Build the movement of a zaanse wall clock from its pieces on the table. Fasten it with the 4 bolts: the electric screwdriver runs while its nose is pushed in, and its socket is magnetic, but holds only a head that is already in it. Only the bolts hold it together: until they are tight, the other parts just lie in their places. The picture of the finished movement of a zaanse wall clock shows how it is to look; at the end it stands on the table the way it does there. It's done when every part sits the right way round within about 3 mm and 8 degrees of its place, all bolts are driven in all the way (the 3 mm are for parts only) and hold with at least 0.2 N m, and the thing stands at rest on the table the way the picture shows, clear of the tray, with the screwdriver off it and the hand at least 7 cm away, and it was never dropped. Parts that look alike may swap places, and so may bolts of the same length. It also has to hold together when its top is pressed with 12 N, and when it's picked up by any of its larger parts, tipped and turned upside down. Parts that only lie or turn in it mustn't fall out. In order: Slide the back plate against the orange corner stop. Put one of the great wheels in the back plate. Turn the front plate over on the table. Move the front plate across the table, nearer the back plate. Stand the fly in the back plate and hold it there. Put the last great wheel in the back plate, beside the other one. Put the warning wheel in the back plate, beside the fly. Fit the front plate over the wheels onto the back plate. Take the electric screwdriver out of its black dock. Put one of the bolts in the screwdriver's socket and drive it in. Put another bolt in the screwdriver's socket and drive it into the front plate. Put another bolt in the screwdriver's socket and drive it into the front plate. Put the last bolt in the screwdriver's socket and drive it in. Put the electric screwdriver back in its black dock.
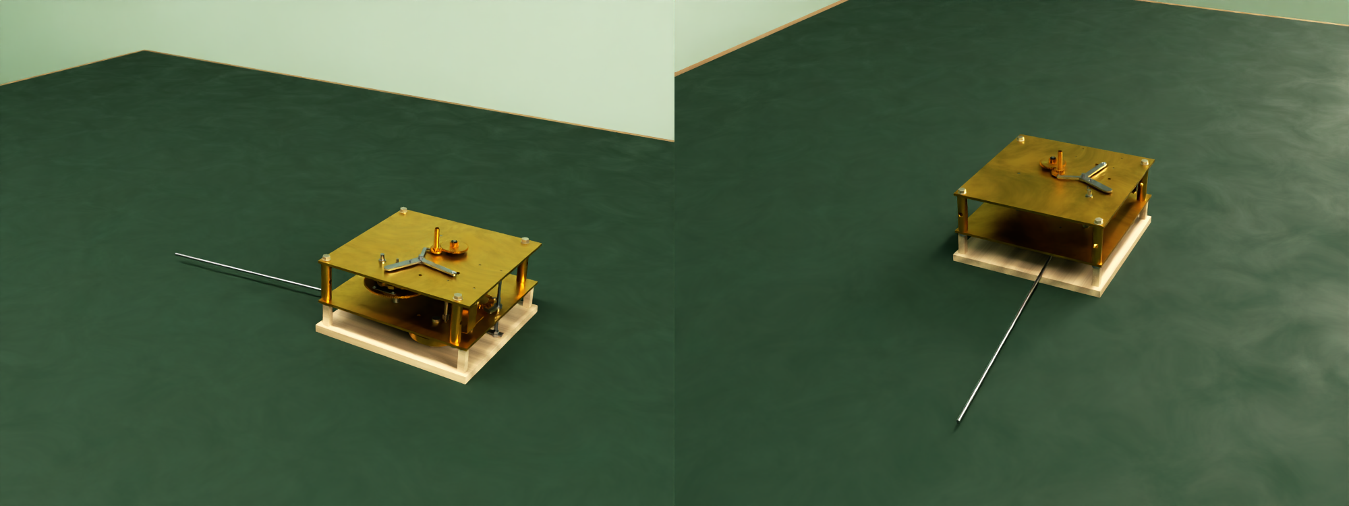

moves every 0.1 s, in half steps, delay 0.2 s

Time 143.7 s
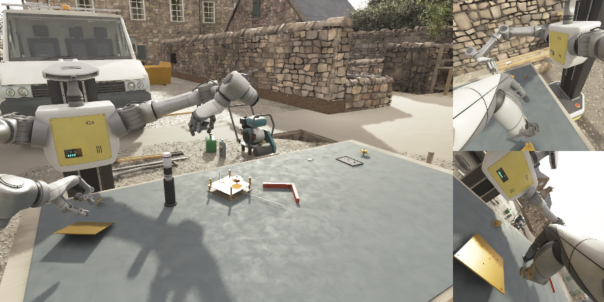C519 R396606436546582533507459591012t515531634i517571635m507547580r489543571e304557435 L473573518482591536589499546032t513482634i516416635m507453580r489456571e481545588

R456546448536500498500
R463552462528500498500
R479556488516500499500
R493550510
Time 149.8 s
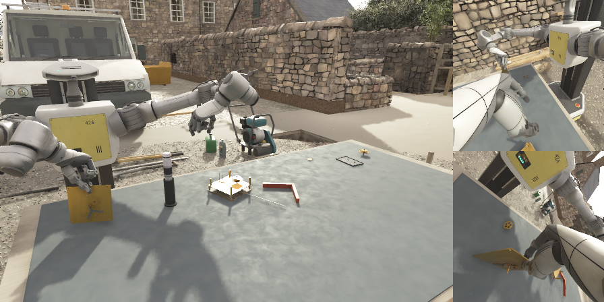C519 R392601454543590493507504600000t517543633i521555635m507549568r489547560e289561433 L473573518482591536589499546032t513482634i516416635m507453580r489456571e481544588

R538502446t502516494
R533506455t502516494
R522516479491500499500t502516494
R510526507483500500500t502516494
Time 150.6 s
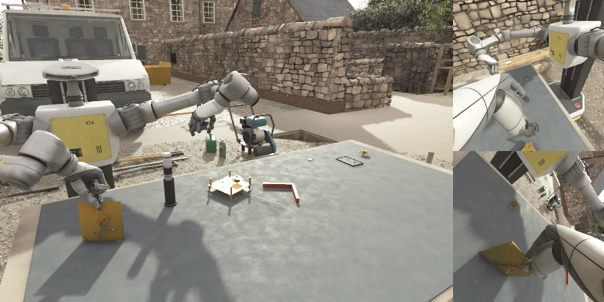C519 R405607441543589483507515599000t517542633i518554635m507549568r489547560e303562434 L473573518482591536589499546032t513482634i516416635m507453580r489456571e481544588

R501532566456500501500t502516494
R500540560457500502500t502516494
R498544552459500503500t502516494
R496544544462500503500t502516494
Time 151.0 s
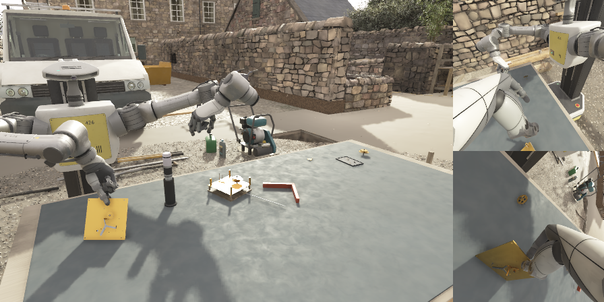C519 R405613453542579455507547588000t517543633i518555635m507549568r489547560e305550436 L473573518482591536589499546032t513482634i516416635m507453580r489456571e481544588

R496540534466500501500t502516494
R497536525473500501500t502516494
R496532519477500501500t502516494
R497530515479500502500t502516494
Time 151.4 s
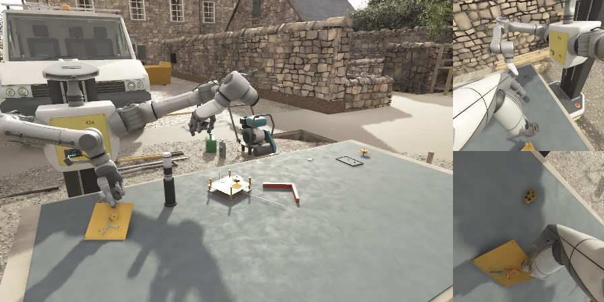C519 R405623461541563434506570571000t517543633i518555635m507549568r489547560e316540442 L473573518482591536589499546032t513482634i516416635m507453580r489456571e481544588

R498526513482500502500t502515494
R498524513484500501500t502515494e546496522
R498518511487500501500t502515494
R498510506490498500500t502515494
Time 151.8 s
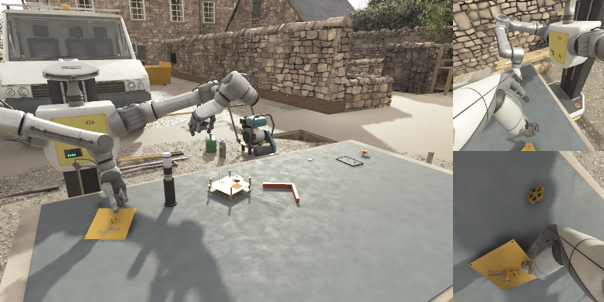C519 R405630463540552424506581558000t517543633i518555635m507549568r489547560e326538447 L473573518482591536589499546032t513482634i516416635m507453580r489456571e481544588

R497504505t502515494
Rt502515494
Rt502515494
Rt502515494
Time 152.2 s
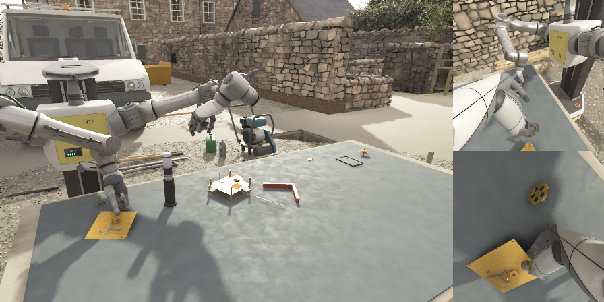C519 R405633464541546421505585552000t517543633i518555635m507549568r489547560e331538450 L473573518482591536589499546032t513482634i516416635m507453580r489456571e481544588

R499498502t502515494
Rt502515494
Rt501512495i502486494
R497498501t501505498i501495498
Rt500499500i501500500
Ri500501500
Rt500499500
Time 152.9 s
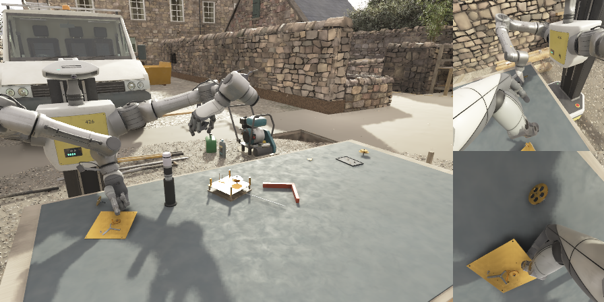C519 R405633464541546421505585553000t517543633i518556635m507549568r489547560e331538450 L473573518482591536589499546032t513482634i516416635m507453580r489456571e481544588

Rt500499500i500500499
Rt500497500i500501499
hold
Rt500499500
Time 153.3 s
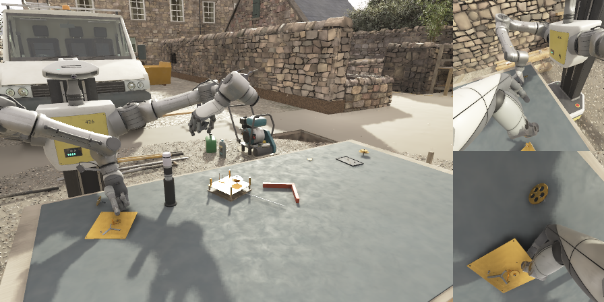C519 R405633464541546421505585553000t517542633i518559635m507549568r489547560e331538449 L473573518482591536589499546032t513482634i516416635m507453580r489456571e481544588

Rt500501500
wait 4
Ri500499500
hold
R498498503
R500498507
R499496512i500498499
R499496516500502500500
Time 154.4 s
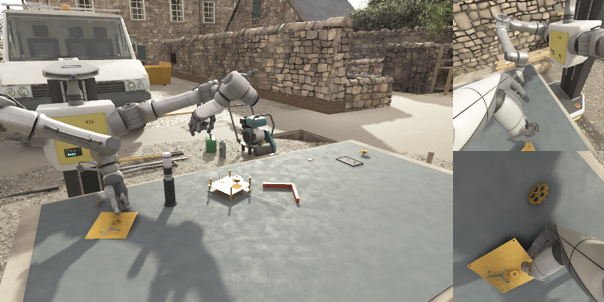C519 R405633464541547421505585553000t517541633i518560635m507549568r489547560e331538450 L473573518482591536589499546032t513482634i516416635m507453580r489456571e481544588

R499496519
R499496519
R499494519
R499494516
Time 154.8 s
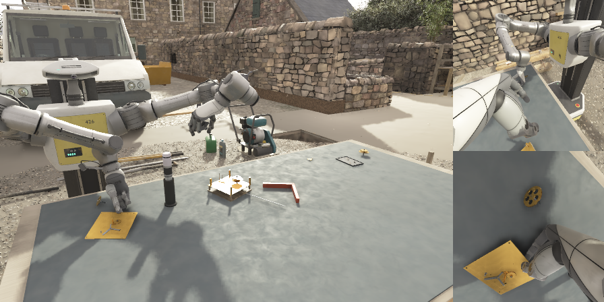C519 R406633467540547421505585553000t517541633i518560635m507549568r489547560e333537451 L473573518482591536589499546032t513482634i516416635m507453580r489456571e481544588

R499496516t500499500i500502500m500500502r500499503
R499498516t499498501i499504501m500497505r500498506
R499498512i499505501m500500506r500497507
R498498506t499498501m500498506r500498507
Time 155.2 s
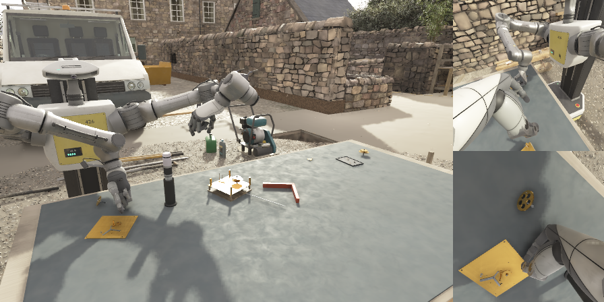C519 R406632471540547421505585553000t517541633i518559634m507549568r489546561e335537452 L473573518482591536589499546032t513482634i516416635m507453580r489456571e481544588

Rm500500507
Rt500499500r500500503
Rm500501504
hold
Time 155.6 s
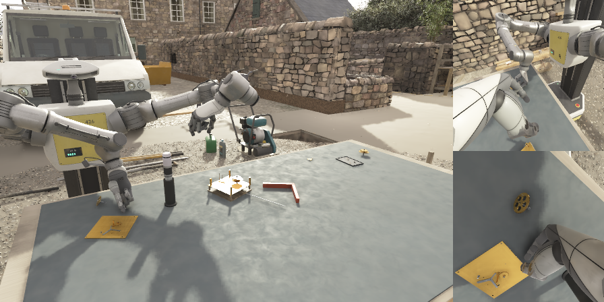C519 R406632472540547421505585553000t517538634i517564635m507546576r489543570e336537453 L473573518482591536589499546032t513482634i516416635m507453580r489456571e481544588

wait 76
Lt500501501i500498501
Lt499508501i500490501
Lt497518501i500480501
Lt496524499i500476499
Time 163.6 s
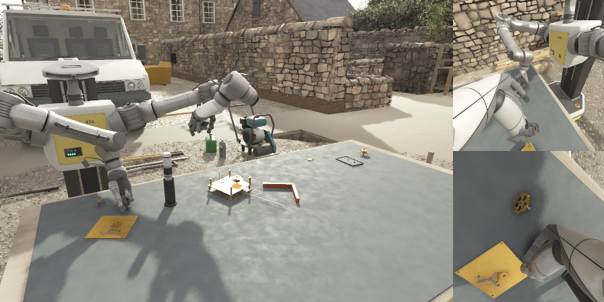C519 R406632472540547421505585553001t516538634i517564635m507547580r489544571e336537453 L473573518482591536589499546033t513483634i516415636m507453580r489456571e481544588

Lt497520498i500482497
hold
hold
hold
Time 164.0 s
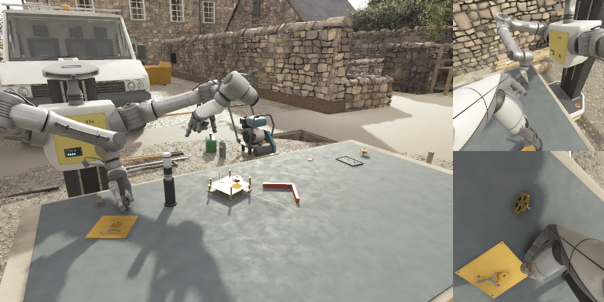C519 R406632472540547421505585553001t516538634i517564635m507547580r489544571e336537453 L473573518482591536589499546070t509508634i516391635m507453580r489456571e481544588

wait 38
R497492501
R497482501
R497468501
R497456501
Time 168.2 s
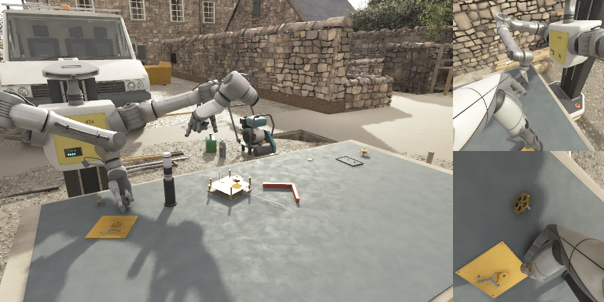C519 R406632472540547421505585553001t516538634i517564635m507547580r489544571e336537453 L473573518482591536589499546072t509510633i516391635m507453580r489456571e481544588

R499448502e485470507
R496448502
R496458502
R497472501
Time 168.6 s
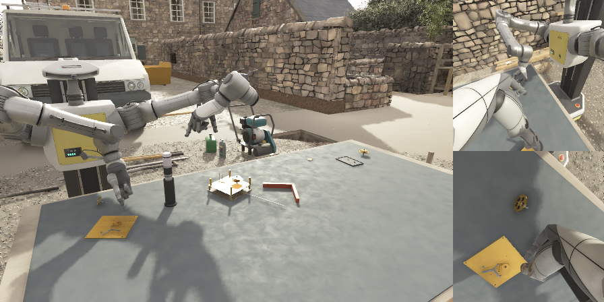C519 R406623472540547421505585553001t516538634i517564635m507547580r489544571e333532453 L473573518482591536589499546072t509510633i516391635m507453580r489456571e481544588

R498486499
hold
hold
hold
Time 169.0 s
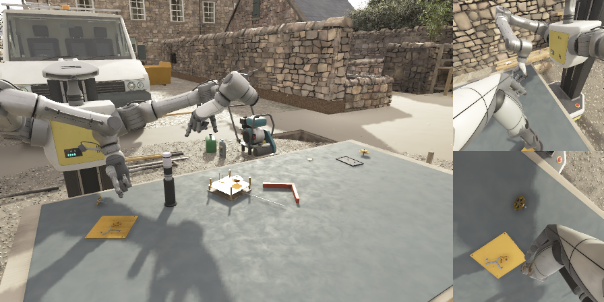C519 R406617472540547421505585553001t516538634i517564635m507547580r489544571e330528454 L473573518482591536589499546072t509510633i516391635m507453580r489456571e481544588

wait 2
B500498500
B500492500
B500483500
B500473500
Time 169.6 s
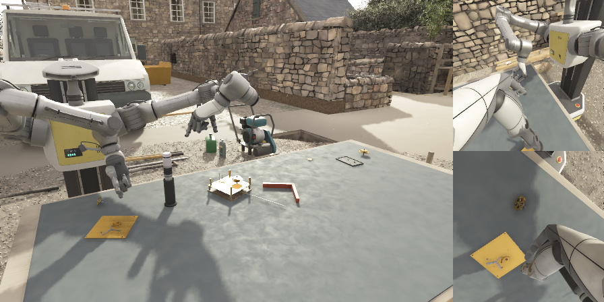C519 R405617472540547421505585553001t516538634i517564635m507547580r489544571e330528454 L473573518482591536589499546072t509510633i516391635m507453580r489456571e481544588

B500464500
B499456500
B499449500
B499442500
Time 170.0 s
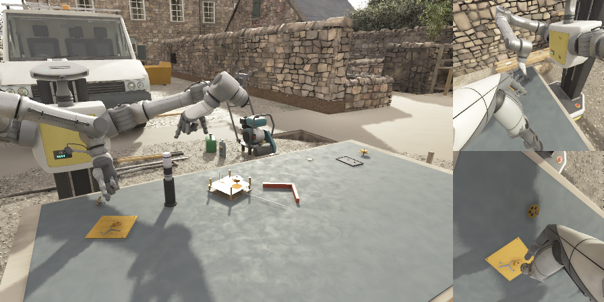C519 R394617466540547421505585553001t516538634i517564635m507547580r489544571e321528449 L462573512482591536589499546072t509510633i516391635m507453580r489456571e471544583

B500437499
B500434499
B500431500
B499429500
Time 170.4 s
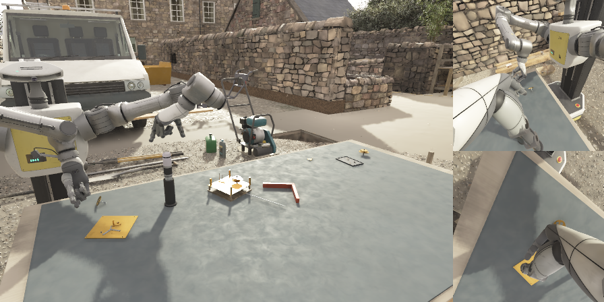C519 R371617455540547421505585553001t516538634i517564635m507547580r489544571e299528438 L439573500482591536589499546072t509510633i516391635m507453580r489456571e450544572

B499429500
B499431499
B499433499
B499437500
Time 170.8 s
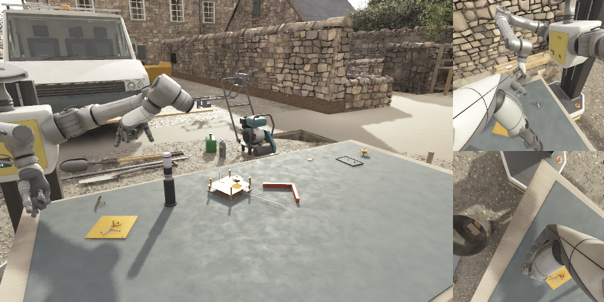C519 R345617441540547421505585553001t516538634i517564635m507547580r489544571e273528424 L412573486482591536589499546072t509510633i516391635m507453580r489456571e424544558

B500441500
B500447500
B500455499
B499463500
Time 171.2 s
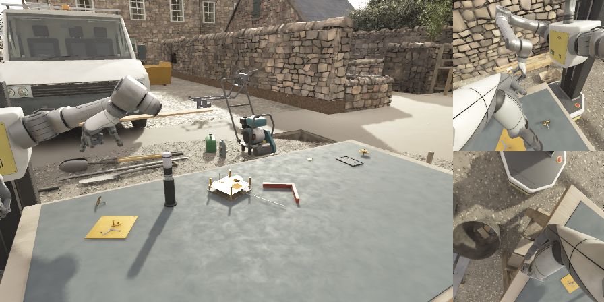C519 R321617429540547421505585553001t516538634i517564635m507547580r489544571e249528412 L389573474482591536589499546072t509510633i516391635m507453580r489456571e399544546

B500471500
B500480500
B500490500
hold
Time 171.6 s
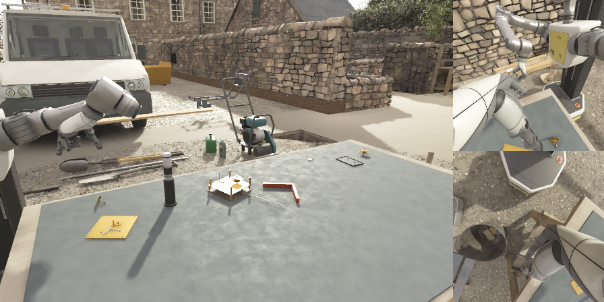C519 R308617422540547421505585553001t516538634i517564635m507547580r489544571e234528404 L376573467482591536589499546072t509510633i516391635m507453580r489456571e385544538

hold
hold
hold
hold
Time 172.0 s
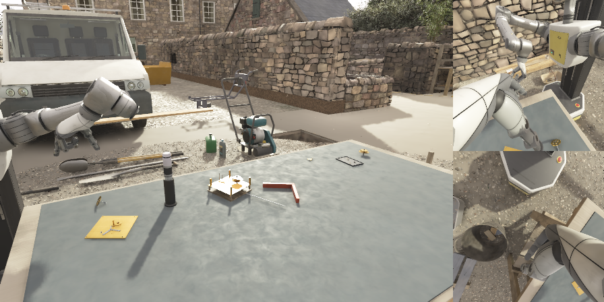C519 R307617422540547421505585553001t516538634i517564635m507547580r489544571e232528403 L375573467482591536589499546072t509510633i516391635m507453580r489456571e382544537

hold
hold
hold
hold
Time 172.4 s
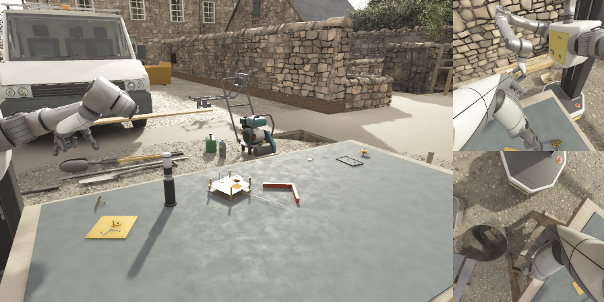C519 R307617421540547421505585553001t516538634i517564635m507547580r489544571e232528403 L375573467482591536589499546072t509510633i516391635m507453580r489456571e382544537

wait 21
Lt500498501i500499500
L497498501
L498500499
L502506497498498499500t500497500i500503500
L508512496t500496500i500505500
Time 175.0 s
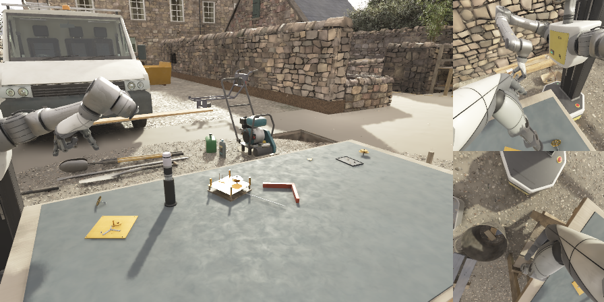C519 R307617421540547421505585553001t516538634i517564635m507547580r489544571e232528403 L375573467482591536589499546071t509509633i516390635m507453580r489456571e382544537

L511514495498498499500t501493500i500506500
L512516493497498498500t501492500i500506500
L513516492497498498500i500506500
L515516493497496498500t501496499i500506500
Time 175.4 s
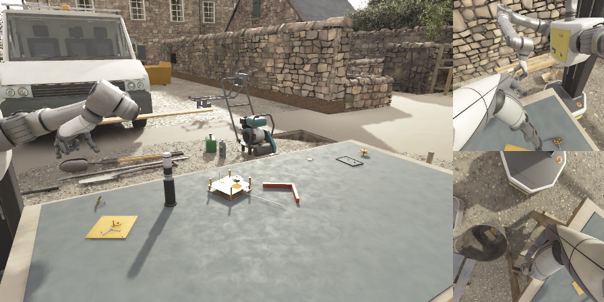C519 R307617421540547421505585553001t516538634i517564635m507547580r489544571e232528403 L377576466482592535588499547064t510504634i516395635m507453580r489456571e383545536

L515516493t501496500i500506500
L513516495498498499500t501494500i500506498
L515516493497498498500t502492497i500506497
L515514493497496498500t502491493i500506495
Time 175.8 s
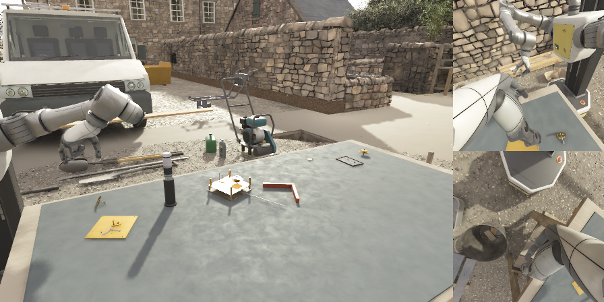C519 R307617421540547421505585553001t516538634i517564635m507547580r489544571e232528403 L380580464482593533587499549053t511497634i516403635m507453580r489456571e383546535

L513514492t503490490i500505495
L513516492496498499500t501496495i500505495
L516522487494496498500t501496495i500504495
L522530486495494497500i500504495
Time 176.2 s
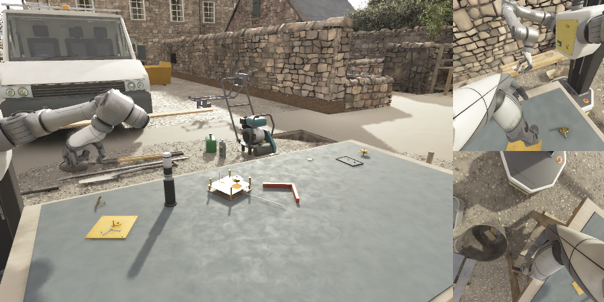C519 R307617421540547421505585553001t516538634i517564635m507547580r489544571e232528403 L384583462482593531586499551037t513486628i516412630m507453580r489456571e384548534

L532546481495494497500i500504496
L540558477493494495500t500498499i500504498
L544570475492492494500
L547576474492490494500t500497499
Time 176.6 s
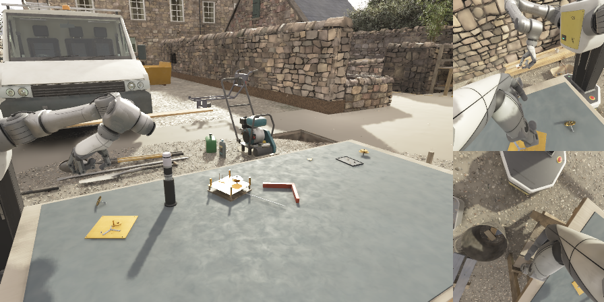C519 R307617421540547421505585553001t516538634i517564635m507547580r489544571e232528403 L390590458482595527584500554031t514482623i516417624m507453580r489456571e384551532

L544580475492492494500t500497500
L543580476492492494500t500498501i501504500
L539576478492492494500t500493500i501510498m500500497r500500497
L534570479492492494500t500487497i502515495
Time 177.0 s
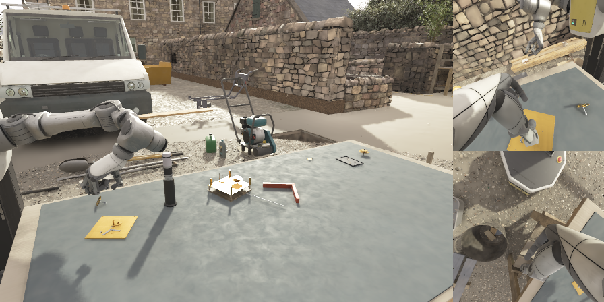C519 R307617421540547421505585553001t516538634i517564635m507547580r489544571e232528403 L400607452483596521581501559027t515479622i517420623m507453580r489456571e386559526

L526554484493494495500t500500499i499498501m500500499r500501500
L517534490496498495500t499505500i498491502m500500502
L508514496498498496500i498489503r500500502
Lm500500502
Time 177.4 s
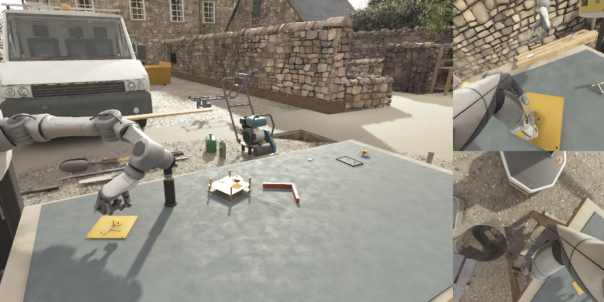C519 R307617421540547421505585553001t516538634i517564635m507547580r489544571e232528403 L408622448484597516577502563012t516470621i518431621m507453577r489456569e386567521

L498496503498500499500i500499500
L497496501
L497498501
hold
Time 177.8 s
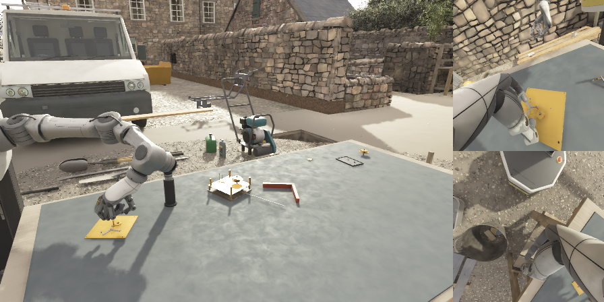C519 R307617421540547421505585553001t516538634i517564635m507547580r489544571e232528403 L410624447485598515577502564025t515478622i517420623m507453580r489456571e386568520

hold
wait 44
L495500504
L491502506
L487508508
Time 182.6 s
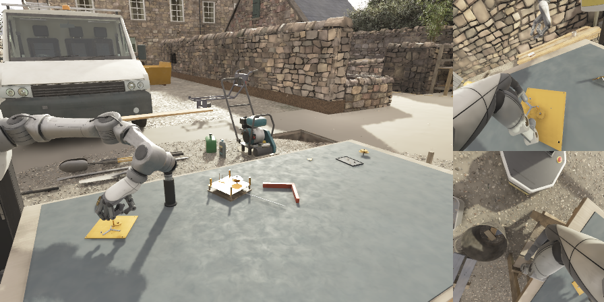C519 R307617421540547421505585553001t516538634i517564635m507547580r489544571e232528403 L410624447485598515577502564025t515478622i517420623m507453580r489456571e386568520

L483514510502500501500
L485520511
L490524508
L494526505
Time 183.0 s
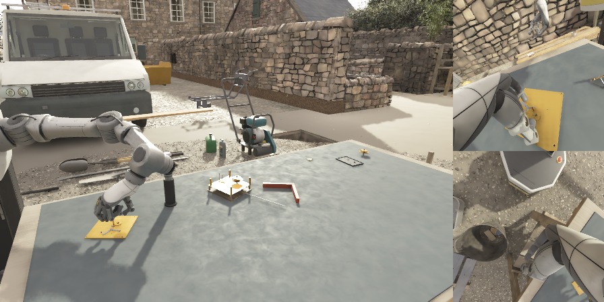C519 R307617421540547421505585553001t516538634i517564635m507547580r489544571e232528403 L407627449485598515577502564025t515478622i517420623m507453580r489456571e386568523

L497520501
L496512499
L496504499
hold
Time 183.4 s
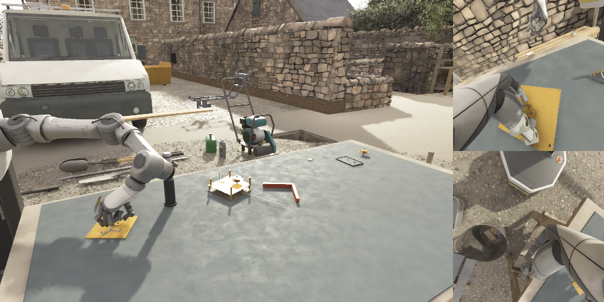C519 R307617421540547421505585553001t516538634i517564635m507547580r489544571e232528403 L407632449485598516577502564025t515478622i517420623m507453580r489456571e386570524

L497498501
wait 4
L498498503
L497502505
L497504505e499498494
L498504503
